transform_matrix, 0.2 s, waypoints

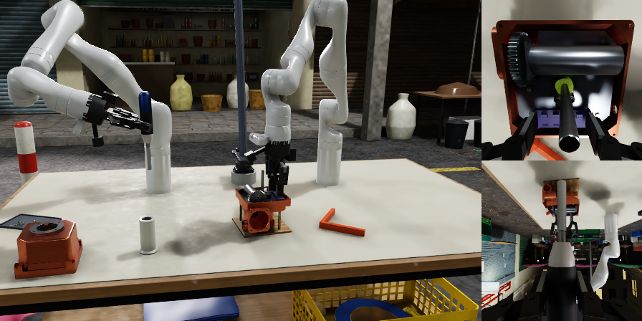R 439 -349 316, 1 94 -34, -100 1 0, 32. L 431 25 117, 0 -1 -100, -99 -11 0, 58. Camera 1592 -265 513, -96 15 -25, 16 99 0
right matrix: -0.007 -1.000 0.013 0.439 -0.335 0.014 0.942 -0.349 -0.942 0.002 -0.335 0.316; gripper: 0.032
left matrix: 0.113 -0.994 0.004 0.431 -0.994 -0.113 -0.010 0.025 0.010 -0.002 -1.000 0.117; gripper: 0.058

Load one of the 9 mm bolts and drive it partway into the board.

right matrix: -0.005 -1.000 0.013 0.441 -0.377 0.014 0.926 -0.336 -0.926 -0.001 -0.377 0.313; gripper: 0.000
left matrix: 0.113 -0.994 0.005 0.431 -0.993 -0.113 -0.011 0.027 0.011 -0.004 -1.000 0.133
